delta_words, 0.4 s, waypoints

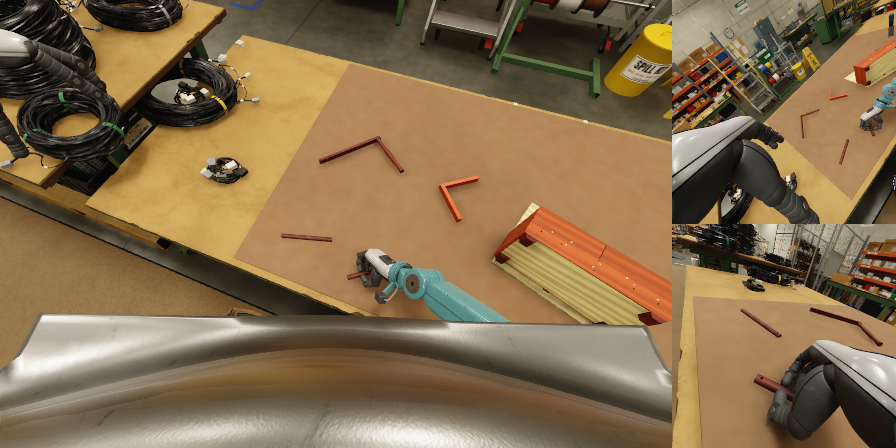R 68 786 251, -41 90 -11, -26 0 96, 2, tips 19 34 106, 19 58 107, 6 43 67. L -353 273 293, 12 99 -8, -60 0 -80, 96, tips 15 12 123, 21 -106 124, 4 -106 125. Base. Camera 1541, 0 89 46, 100 0 0

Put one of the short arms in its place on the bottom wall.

R right 1 up 13 near 2 tipaway 0 close 2t500504498i501495498m500501496 L right 0 tipaway 0 B500500500
